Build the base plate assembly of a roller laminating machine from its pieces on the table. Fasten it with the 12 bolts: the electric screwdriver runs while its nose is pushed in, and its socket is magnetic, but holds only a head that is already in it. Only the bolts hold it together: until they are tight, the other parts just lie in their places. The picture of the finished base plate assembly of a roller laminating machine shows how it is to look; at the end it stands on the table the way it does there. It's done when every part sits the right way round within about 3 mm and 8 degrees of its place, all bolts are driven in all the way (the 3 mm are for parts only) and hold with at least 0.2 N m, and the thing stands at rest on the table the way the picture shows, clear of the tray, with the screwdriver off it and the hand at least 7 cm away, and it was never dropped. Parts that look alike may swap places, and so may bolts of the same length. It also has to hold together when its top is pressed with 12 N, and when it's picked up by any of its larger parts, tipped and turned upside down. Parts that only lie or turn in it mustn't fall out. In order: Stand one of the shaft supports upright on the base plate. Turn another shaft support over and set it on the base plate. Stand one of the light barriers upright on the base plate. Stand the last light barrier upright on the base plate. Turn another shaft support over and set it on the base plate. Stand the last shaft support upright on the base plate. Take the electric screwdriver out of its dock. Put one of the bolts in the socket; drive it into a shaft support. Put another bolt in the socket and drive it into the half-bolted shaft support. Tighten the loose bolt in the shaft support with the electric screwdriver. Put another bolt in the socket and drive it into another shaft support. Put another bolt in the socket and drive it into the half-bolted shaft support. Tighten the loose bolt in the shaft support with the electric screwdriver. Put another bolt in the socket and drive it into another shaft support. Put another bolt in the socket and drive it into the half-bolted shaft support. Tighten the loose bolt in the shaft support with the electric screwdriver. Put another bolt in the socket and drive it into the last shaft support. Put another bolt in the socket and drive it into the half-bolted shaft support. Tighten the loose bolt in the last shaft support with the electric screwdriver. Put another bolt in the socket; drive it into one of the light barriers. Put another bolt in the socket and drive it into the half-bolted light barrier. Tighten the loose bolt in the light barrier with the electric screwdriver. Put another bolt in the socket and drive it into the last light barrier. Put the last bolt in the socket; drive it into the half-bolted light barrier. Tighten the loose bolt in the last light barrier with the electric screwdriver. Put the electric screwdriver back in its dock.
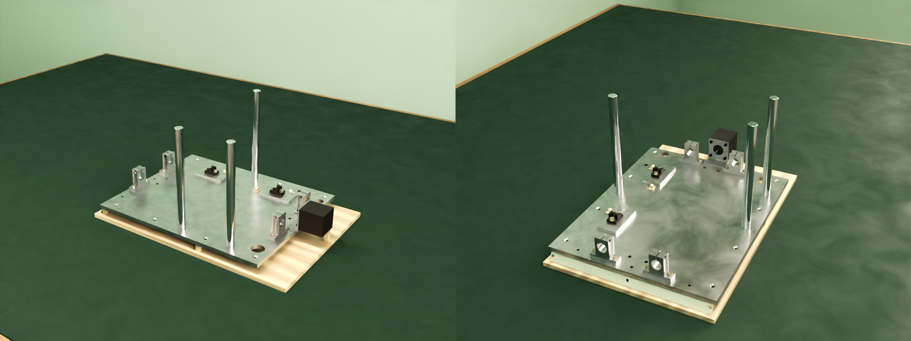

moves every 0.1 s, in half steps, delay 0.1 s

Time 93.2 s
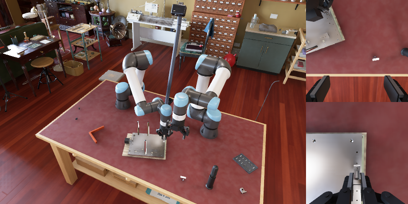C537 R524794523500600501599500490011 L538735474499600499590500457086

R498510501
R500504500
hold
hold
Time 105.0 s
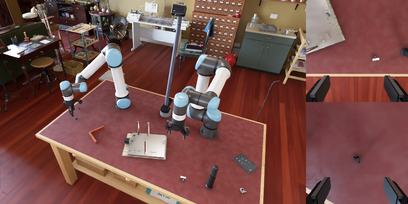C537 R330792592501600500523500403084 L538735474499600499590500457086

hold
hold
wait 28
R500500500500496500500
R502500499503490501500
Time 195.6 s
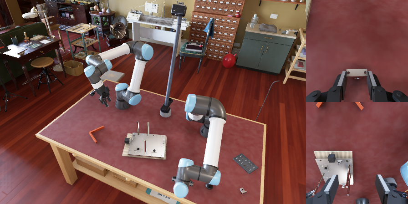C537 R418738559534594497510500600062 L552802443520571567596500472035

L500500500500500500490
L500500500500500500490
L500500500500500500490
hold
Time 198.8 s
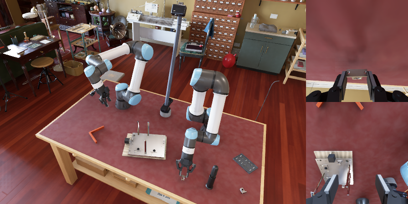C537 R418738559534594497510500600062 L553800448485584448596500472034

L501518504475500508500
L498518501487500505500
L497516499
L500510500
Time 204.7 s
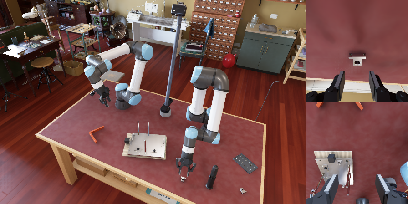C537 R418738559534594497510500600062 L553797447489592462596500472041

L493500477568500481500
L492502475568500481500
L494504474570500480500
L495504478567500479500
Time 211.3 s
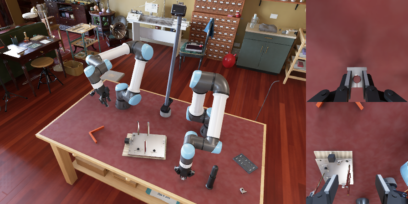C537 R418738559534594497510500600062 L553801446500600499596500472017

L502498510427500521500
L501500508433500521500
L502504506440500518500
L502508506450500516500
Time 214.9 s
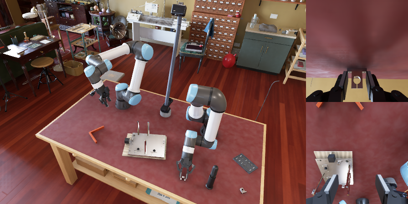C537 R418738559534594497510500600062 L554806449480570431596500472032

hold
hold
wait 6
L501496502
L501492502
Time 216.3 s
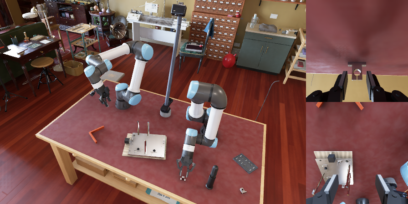C537 R418738559534594497510500600062 L554801450480570431596500472033

L503466507504510490500
L500470504508518482503
L500478500512530471503
L499486496517540463494
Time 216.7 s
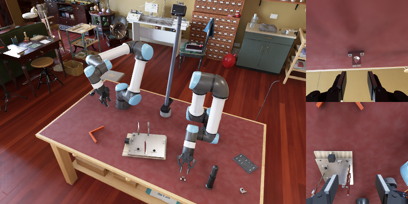C537 R418738559534594497510500600062 L554794451481574436592491462035

L500490494520548459500
L500492494521554457500
L500494494523554461500
L497494493524558464500
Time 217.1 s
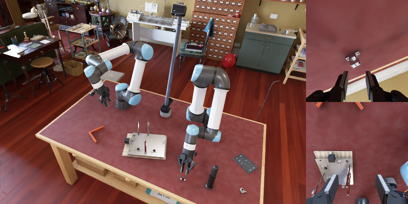C537 R418738559534594497510500600062 L554793449486588454565473429030

L497496493524558469500
L499496492525560471503
L499496492526562474503
L497496493528562478503
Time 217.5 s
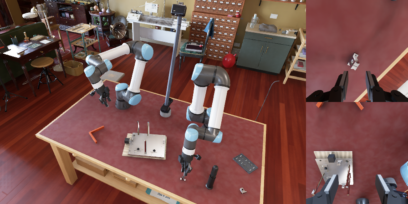C537 R418738559534594497510500600062 L553792447493597476520478405034

L497502493526556483496
L497510493523548488500
L500516496517534493500
L499520498511522496500
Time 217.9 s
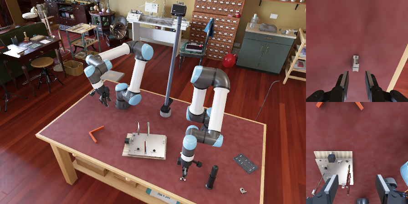C537 R418738559534594497510500600062 L553793445499600496479495402029

L499518498506510498500
L499514498
L500508500
L500504500
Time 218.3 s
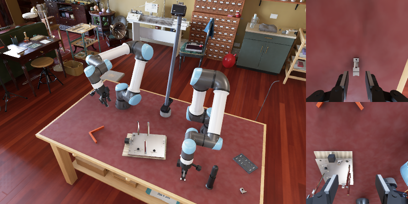C537 R418738559534594497510500600062 L553797445500600499472499404029

hold
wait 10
L500502500
L501506502
L501514502
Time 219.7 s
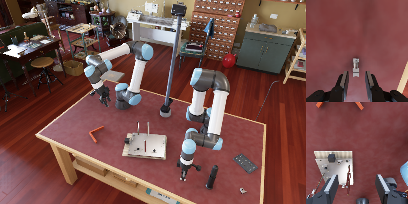C537 R418738559534594497510500600062 L553797445500600499472499404029

L499520503
L499524503
L501524502
L500520500
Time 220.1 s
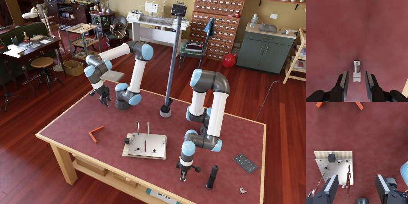C537 R418738559534594497510500600062 L553802446500600499472499404029

L499512498500500500482
hold
hold
L500502500500500500497
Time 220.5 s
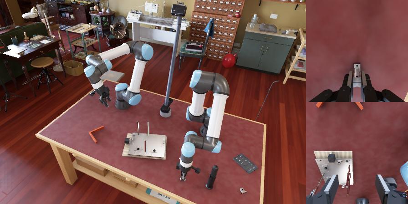C537 R418738559534594497510500600062 L553804446500600499472500404012

hold
hold
L500500500500500500494
L500500500500500500494
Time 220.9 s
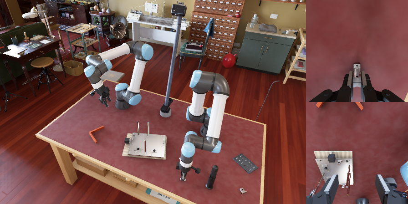C537 R418738559534594497510500600062 L553804446500600500472500404011

L500500500500500500494
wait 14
L500496500
L500490500
L499480503
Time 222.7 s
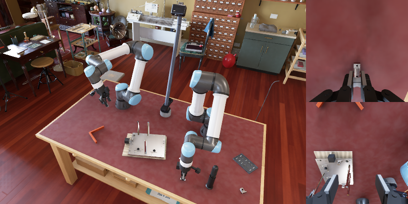C537 R418738559534594497510500600062 L553804446500600500472500404011

L498470505500496500500
L490458513500486500500
L482448525500478500500
L471442540500468500500
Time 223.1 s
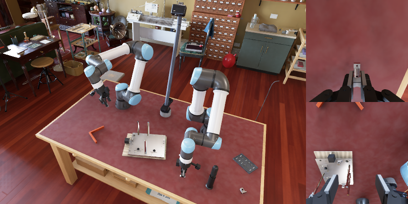C537 R418738559534594497510500600062 L551796448500600499479499402011

L463438552500456500500
L455438559502450499500
L449440566502446499500
L448444569502446499500
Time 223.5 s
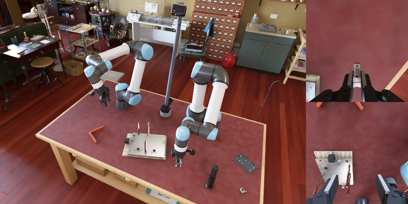C537 R418738559534594497510500600062 L542782460500600499513499401011

L447444571502446499500
L447450571503446501500
L446454574503448501500
L444458574502448499500
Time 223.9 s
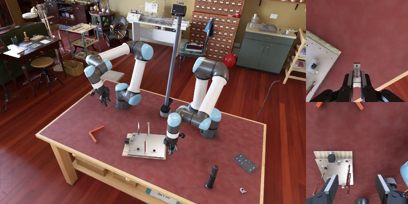C537 R418738559534594497509500600062 L530771476500600499552499415011

L444460574500446500500
L444464574500446500500
L438464577503446501500
L440470576503448501500
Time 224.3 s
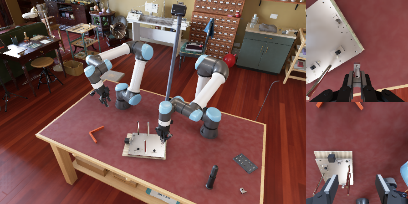C537 R418738559534594497510500600062 L518762493500600499582499443011

L443474577501448502500
L449478570500452500500
L454482562502458499500
L467488541503470501500
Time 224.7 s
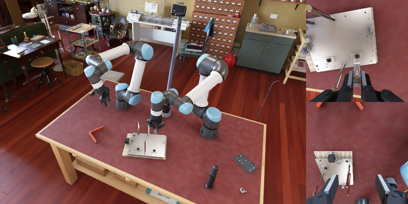C537 R418738559534594497510500600062 L506756509500600499598500478011

L478492526501482502500
L490496513501492502500
hold
hold
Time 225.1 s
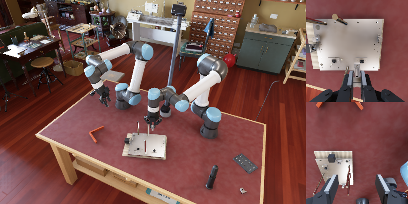C537 R418738559534594497510500600062 L502755514499600500600501490011

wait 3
L498500501
hold
L504504499
L511508496
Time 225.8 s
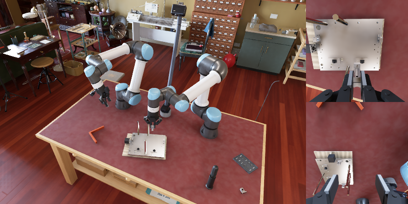C537 R418738559534594497510500600062 L501755514499600500599501490011

L520518492
L532530487
L543546483
L548562481499498498500
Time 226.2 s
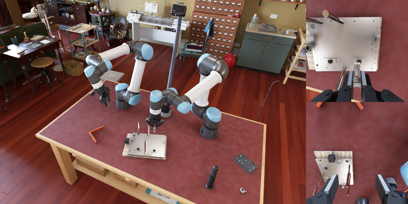C537 R418738559534594497510500600062 L506759513499600500599501490011

L550574480
L548580481
L541578484
L532578487
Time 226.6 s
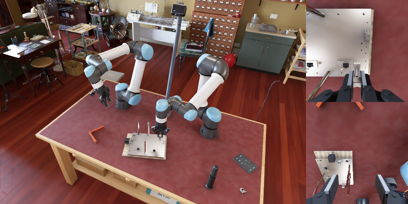C537 R418738559534594497510500600062 L517774508500600501600500491011

L522570491
L515560494
L509548496500500500500
L504538499
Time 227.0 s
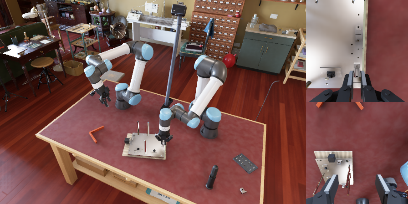C537 R418738559534594497510500600062 L522790506500600500600500491011

L500524500
L500516500
L500508500
hold
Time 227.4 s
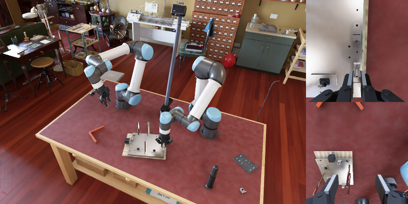C537 R418738559534594497510500600062 L522796506500600501600500491011

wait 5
L500502500
L500504500
L500506500
L500508500
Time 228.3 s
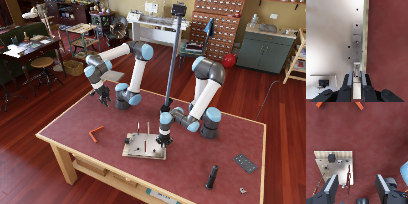C537 R418738559534594497510500600062 L522797506500600500600500491011

L500508500
L500506500
hold
L500502500
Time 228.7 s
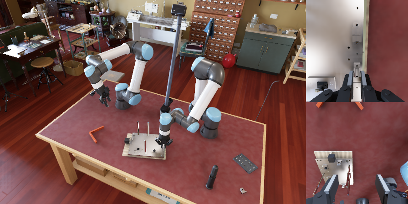C537 R418738559534594497510500600062 L522798506500600500600500491011

hold
hold
hold
hold
L500504500
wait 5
L500504500500500500514
L500504500500500500511
hold
hold
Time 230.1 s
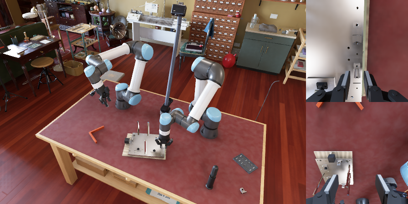C537 R418738559534594497510500600062 L522799506500600500600500491022

hold
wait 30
L500498500
L500492500
L500484500
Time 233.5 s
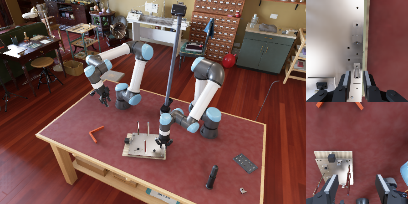C537 R418738559534594497510500600062 L522799506500600500600500491022

L498476501
L502468499500498500500
L507462495500494500500
L520462490499486503500
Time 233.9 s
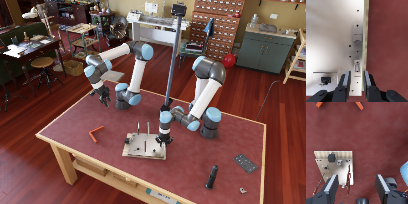C537 R418738559534594497510500600062 L522794506500600500600500491022

L536472483499472507500
L554484474497458510505
L572492464498442512500
L579500460496434512503
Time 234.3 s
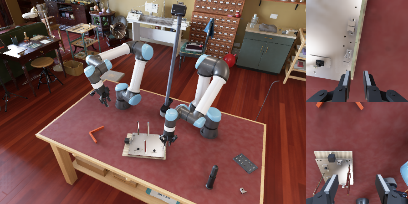C537 R418738559534594497510500600062 L530787502495600498599505512023

L582504458495432515500
L584502457495432515500
L585502455497432514500
L585502455495432515503
